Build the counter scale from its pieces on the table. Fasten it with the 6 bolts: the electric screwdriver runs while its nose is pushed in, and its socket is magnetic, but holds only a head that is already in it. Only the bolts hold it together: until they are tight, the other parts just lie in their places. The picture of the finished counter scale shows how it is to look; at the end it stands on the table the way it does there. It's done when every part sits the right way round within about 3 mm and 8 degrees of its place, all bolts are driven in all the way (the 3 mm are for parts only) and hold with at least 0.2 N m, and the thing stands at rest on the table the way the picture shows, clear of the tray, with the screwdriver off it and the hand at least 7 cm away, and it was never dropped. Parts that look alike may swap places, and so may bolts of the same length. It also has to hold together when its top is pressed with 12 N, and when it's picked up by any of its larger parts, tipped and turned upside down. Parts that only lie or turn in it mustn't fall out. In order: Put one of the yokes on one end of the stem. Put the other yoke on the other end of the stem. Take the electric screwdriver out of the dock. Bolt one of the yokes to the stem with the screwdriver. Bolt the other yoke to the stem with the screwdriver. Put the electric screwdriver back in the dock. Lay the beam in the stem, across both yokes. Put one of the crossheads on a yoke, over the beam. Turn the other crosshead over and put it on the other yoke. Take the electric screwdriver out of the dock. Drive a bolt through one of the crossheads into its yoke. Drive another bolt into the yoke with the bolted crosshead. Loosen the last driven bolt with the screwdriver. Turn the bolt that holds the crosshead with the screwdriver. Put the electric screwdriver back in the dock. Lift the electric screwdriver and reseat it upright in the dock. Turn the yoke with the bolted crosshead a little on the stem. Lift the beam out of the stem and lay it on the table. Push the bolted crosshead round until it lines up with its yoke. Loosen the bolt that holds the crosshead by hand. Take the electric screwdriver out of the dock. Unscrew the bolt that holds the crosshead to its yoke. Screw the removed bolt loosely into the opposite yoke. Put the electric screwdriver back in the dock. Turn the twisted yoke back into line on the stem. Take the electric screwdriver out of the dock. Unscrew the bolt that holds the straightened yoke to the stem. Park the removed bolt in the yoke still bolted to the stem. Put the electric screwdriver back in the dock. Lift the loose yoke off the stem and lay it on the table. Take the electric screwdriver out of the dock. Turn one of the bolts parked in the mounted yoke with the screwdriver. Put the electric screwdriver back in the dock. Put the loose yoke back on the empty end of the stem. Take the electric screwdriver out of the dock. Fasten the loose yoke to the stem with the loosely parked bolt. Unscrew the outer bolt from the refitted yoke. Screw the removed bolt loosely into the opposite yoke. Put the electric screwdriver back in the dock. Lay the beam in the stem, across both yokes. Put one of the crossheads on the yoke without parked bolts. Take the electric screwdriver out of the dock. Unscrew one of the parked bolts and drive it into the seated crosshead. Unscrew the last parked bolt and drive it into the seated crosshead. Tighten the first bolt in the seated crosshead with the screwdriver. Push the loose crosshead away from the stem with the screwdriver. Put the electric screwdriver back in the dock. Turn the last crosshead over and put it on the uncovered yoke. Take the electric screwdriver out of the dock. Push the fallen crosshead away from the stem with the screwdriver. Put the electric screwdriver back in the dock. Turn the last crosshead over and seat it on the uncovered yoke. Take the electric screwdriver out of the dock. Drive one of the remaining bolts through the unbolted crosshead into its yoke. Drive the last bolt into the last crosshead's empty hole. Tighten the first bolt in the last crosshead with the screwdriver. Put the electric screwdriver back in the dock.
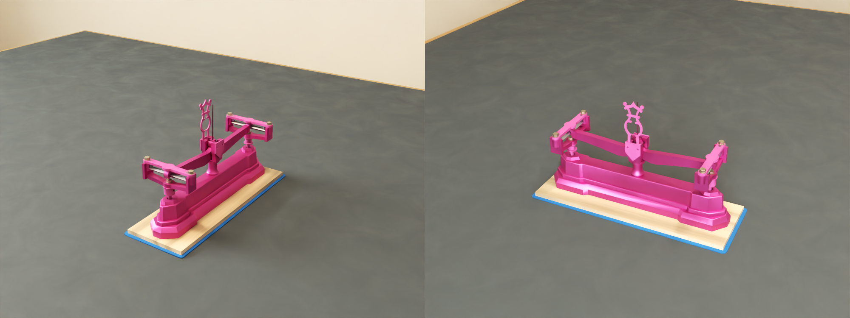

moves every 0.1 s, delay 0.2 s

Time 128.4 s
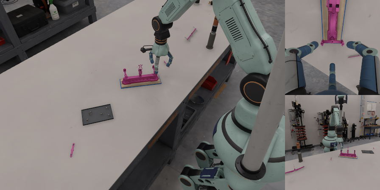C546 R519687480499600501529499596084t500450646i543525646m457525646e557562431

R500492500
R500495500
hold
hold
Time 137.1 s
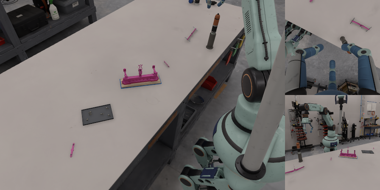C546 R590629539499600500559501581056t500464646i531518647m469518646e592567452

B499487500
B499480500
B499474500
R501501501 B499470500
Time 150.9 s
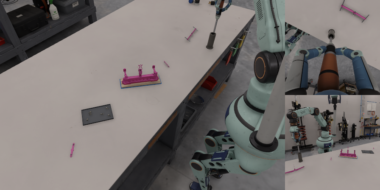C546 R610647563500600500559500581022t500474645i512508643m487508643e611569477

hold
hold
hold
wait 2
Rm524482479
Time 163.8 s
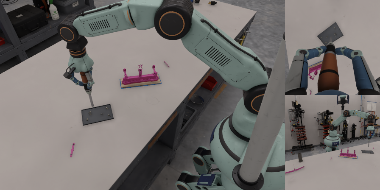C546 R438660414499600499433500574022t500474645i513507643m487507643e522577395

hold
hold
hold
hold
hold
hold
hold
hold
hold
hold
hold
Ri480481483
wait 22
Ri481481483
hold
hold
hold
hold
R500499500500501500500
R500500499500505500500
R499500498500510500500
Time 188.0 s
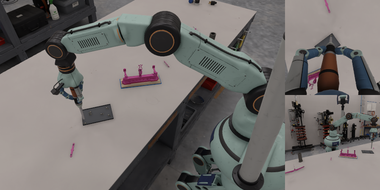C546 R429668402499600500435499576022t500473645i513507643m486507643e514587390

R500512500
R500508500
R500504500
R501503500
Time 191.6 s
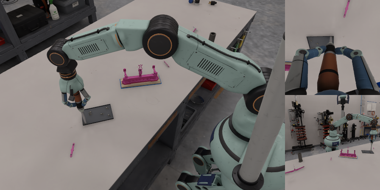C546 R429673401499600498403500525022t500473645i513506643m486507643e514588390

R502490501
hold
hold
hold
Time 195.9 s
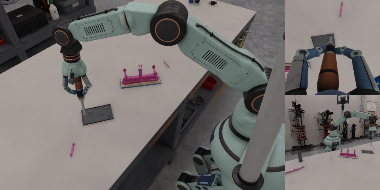C546 R433658407492599485409499542022t500473645i513506643m486507643e522578397

R518476523479523503500
R517485521478523502500
R517493520478523501500
R517502518478523499500
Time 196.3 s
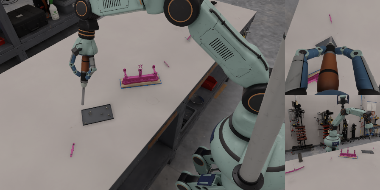C546 R440646417477589461429512569022t500473645i513506643m486507643e532570407

R517509516477522498500
R516516513477521497500
R516522511477521496500
R516529509477521494500t500530484
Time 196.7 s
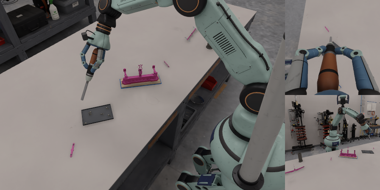C546 R446646423463575445453536581022t500473645i513506643m486507643e537568413

R515534508477520493500
R515537505477520493500
R516540501478520492500
R517543498478520492500
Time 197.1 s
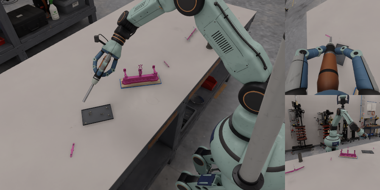C546 R453660427448555435487570570022t500473645i513506643m486507643e538575423

R516545496478520491500
R514546495478520490500
R512547492479520490500i481482483
R511543491481518491500
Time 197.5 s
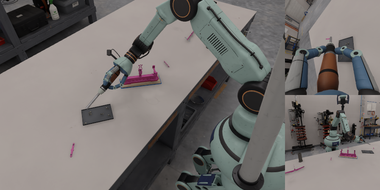C546 R459679427434541437516589542022t500473645i513506643m486507643e536585430

R510537491484516492500
R508527493489512494500t500530483
R506517495494507496500
R504508497497503497500
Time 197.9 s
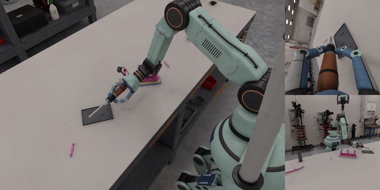C546 R463697423423535446535593510022t500474645i513507643m486507643e533595434

R501502499499501499500
hold
Rt500529484
hold
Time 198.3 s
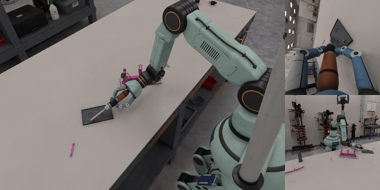C546 R464700422422535448539592505022t500474645i513507643m486507643e533596434

hold
Rt500530483
hold
hold
Rt500529484
hold
Ri481481483
Rt500530483
hold
Rt500529484
hold
hold
hold
hold
hold
Rm520480482
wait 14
R499500500
R497500499
R494501497
R493503495
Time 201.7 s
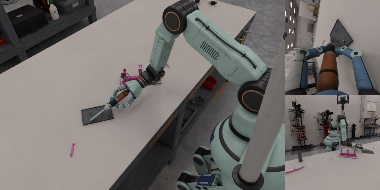C546 R464700422422535448538592505022t500474645i513507643m486507643e532596434

R493503495
R494501496
R496500496
R496499497
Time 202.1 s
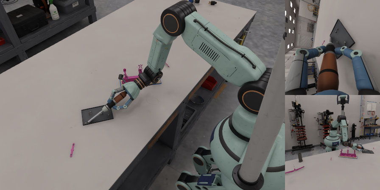C546 R461701420422535448538592505022t500473645i513506643m486507643e530598432

R496499498501500500500
R496499499504498502500
R496500500509496506500
R497500500517492511500
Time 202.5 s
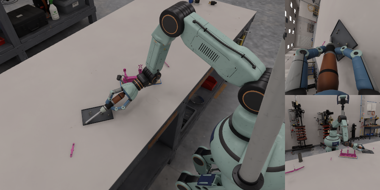C546 R459701419422535448538592506022t500473645i513507643m486507643e530598431

R497500500524489516500
R497500500527488518500
R497500500528487519500
R497499500528487519500
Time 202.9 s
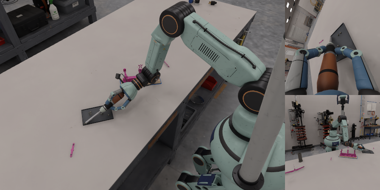C546 R458701420422535448521593531022t500474645i513507643m486507643e530598431

R497499500528487519500
R497499500528487519500
R496499499528487519500
R497498499528488518500
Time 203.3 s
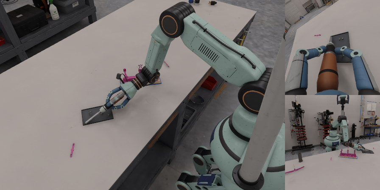C546 R458701420422534448483569570022t500474645i513507643m486507643e529599432

R497498499528488518500
R498498499528487519500
R498498499529487519500
R497498499528487518500
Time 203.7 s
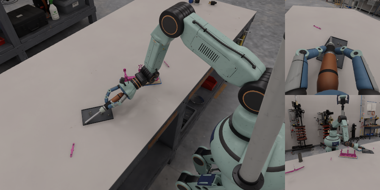C546 R457700420422534448454526585022t500473645i513507643m486507643e529598431

R497497498528487518500t500528485
R498498498528487518500
R499498497528487519500
R499498497528487519500t500529484
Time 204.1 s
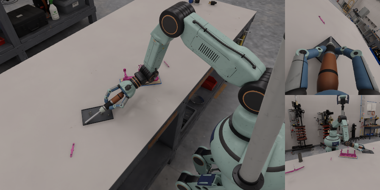C546 R456699420422534447438475574022t500473645i513506643m486506643e530597431

R499498497526488517500
R499498498523490515500t500529485m520481482
R500498500518492512500
R502496502510495507500
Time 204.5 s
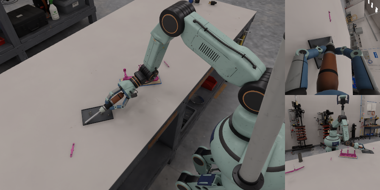C546 R456698420423534446439437548022t500473645i513506643m486506643e530597431

R503493505503498502500
R504487507499499499500
R501478509497498496500
R494467511493496490500
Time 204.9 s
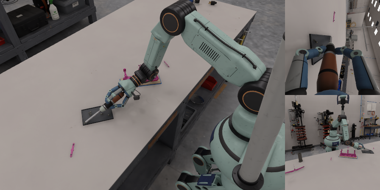C546 R457696421423534446444423532022t500473645i513506643m486506643e531595431

R488457511491495485500
R484451509492495481500
R481448505495496478500
R480447501498499476500
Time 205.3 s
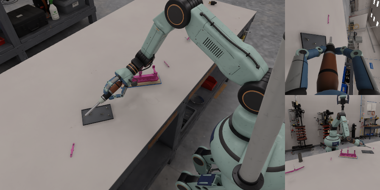C546 R454680425433541438429438535022t500473645i513506643m486506643e535584428

R480451497501502474500
R480456492504505472500
R481464487507510471500
R482473484508514472500m521481482
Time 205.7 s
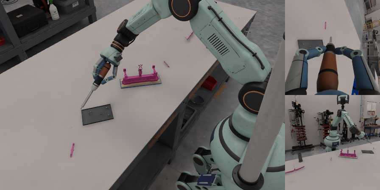C546 R446659425454562437411470535022t500473645i513506643m486506643e535574418

R483483482509517473500t500529484
R484493481511520475500
R485503480512522478500
R486511479513523480500
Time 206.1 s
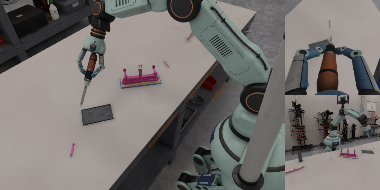C546 R439650418474586455415501552022t500473645i513506643m486506643e530573407

R486518478514524482500t500530484
R487525476515525485500
R490526477515523488500
R493522481513519491500
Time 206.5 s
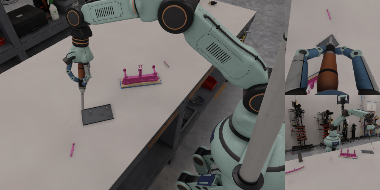C546 R434656410490598481440509580022t500473645i513506643m486506643e521579397

R496515487508513495500
R498506494t500529484
R500500499501501500500m521482482
hold
